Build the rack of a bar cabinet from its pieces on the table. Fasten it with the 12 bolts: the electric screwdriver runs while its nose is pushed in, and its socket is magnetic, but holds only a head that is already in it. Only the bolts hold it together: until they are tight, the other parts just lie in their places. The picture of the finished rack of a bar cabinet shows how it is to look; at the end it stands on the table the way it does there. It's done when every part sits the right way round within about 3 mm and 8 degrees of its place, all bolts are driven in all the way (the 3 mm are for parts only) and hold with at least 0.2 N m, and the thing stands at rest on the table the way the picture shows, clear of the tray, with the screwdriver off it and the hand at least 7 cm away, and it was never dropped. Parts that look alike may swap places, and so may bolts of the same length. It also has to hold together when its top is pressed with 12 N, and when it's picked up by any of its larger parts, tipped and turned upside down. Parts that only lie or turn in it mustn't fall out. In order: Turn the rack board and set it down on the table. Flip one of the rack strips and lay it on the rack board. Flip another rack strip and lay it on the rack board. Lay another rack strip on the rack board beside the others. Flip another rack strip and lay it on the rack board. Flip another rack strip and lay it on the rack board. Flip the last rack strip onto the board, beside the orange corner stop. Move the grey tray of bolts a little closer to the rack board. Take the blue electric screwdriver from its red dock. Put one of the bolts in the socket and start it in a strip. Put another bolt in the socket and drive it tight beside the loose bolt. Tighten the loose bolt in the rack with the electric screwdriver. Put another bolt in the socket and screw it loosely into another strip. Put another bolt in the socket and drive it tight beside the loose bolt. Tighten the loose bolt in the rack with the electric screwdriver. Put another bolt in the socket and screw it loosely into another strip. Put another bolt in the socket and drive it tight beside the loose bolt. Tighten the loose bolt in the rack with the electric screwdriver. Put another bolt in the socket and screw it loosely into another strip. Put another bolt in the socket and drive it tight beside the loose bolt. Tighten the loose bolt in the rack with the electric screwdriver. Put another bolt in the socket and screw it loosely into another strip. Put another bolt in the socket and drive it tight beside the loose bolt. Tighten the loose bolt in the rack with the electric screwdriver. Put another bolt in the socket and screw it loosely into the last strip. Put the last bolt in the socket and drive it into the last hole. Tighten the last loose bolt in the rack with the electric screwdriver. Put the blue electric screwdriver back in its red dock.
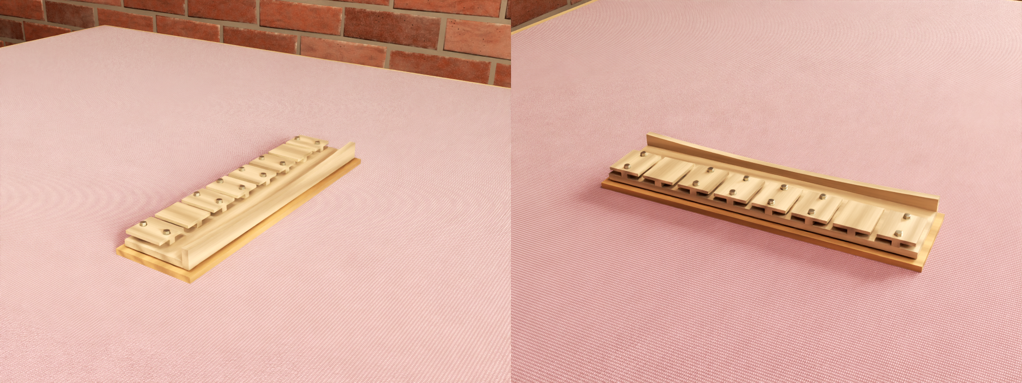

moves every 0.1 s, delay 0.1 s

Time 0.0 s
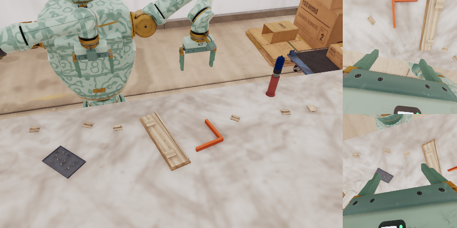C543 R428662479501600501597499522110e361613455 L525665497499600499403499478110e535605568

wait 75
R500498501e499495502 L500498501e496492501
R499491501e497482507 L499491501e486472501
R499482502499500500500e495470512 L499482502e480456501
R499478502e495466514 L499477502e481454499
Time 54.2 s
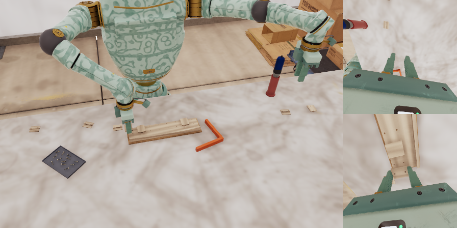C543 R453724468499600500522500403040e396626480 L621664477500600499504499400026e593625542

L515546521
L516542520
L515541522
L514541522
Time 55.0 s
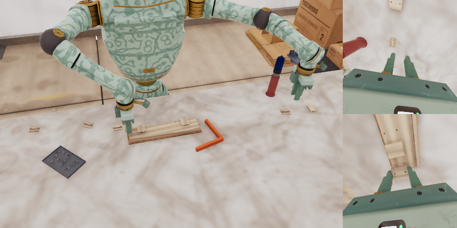C543 R453725468500600499522499403040e397626480 L634703495500600499505499400026e602643560

L510538517
L506533512
L502523506
L499512502
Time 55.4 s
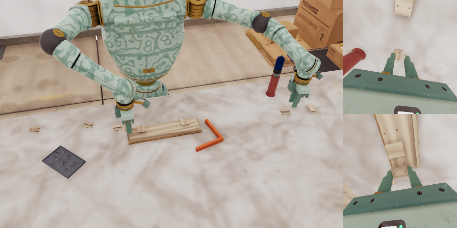C543 R453725468500600499522499403040e397626480 L638721502500600499505499400026e602649563

L499504501
hold
hold
L500499500
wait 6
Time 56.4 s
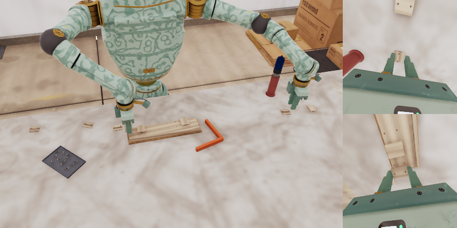C543 R453725468500600499522499403040e397626480 L638723502500600499505499400026e602650563

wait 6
R504501501 L493503501500499500500
R509503502 L485507502
R510506503 L487514502500499500500
R507508502 L495520501
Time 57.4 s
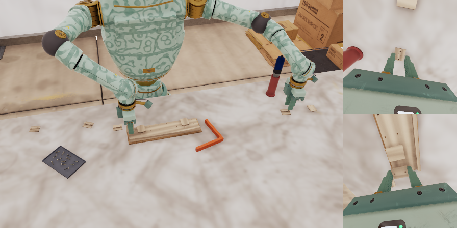C543 R456726469500600500522500403040e399627480 L634725503501600499506499400026e602650565

R504508501 L499517500
R502506501 L499509500
R500502501
hold
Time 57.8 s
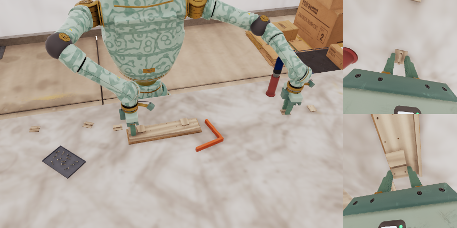C543 R457729469500600499522500403040e401629479 L634731503500600499506499400026e601653564

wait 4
R499500500
hold
R498500500
hold
hold
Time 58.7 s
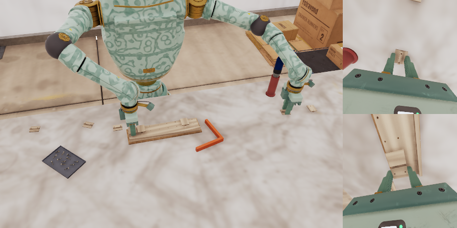C543 R457729469500600499522499403040e401629479 L634731503500600499506499400026e601653564

hold
hold
R500500500500500500516 L500500500500500500474
hold
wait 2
